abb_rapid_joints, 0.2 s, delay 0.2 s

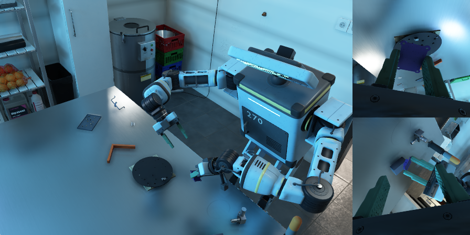R joints 93 53 -66 96 124 -77 -16, 481 -175 273, -18 74 -64, -74 33 58, 68. L joints 100 27 -87 102 82 -53 -36, 494 -29 186, 13 -58 -81, 92 -23 31, 34. Torso joints 446. Base. Camera 1127 525 1113, -53 -60 -60, -77 63 5
T_ROB_R: MoveAbsJ [93.4,52.7,-66.4,95.6,124.4,-77.3,-15.6], vmax, fine, tool0;
T_ROB_R: g_MoveTo 67.8;
T_ROB_L: MoveAbsJ [100.5,27.4,-87.2,101.8,81.7,-53.4,-35.8], vmax, fine, tool0;
T_ROB_L: g_MoveTo 33.9;
Set_torso [445.9];
Set_base [0.0,0.0,0.0];

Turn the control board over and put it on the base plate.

T_ROB_R: MoveAbsJ [77.2,45.2,-56.2,90.4,137.1,-70.4,-52.7], vmax, fine, tool0;
T_ROB_L: MoveAbsJ [96.3,36.3,-79.2,106.5,95.3,-47.9,-87.0], vmax, fine, tool0;
T_ROB_L: g_MoveTo 31.2;
Set_torso [447.1];
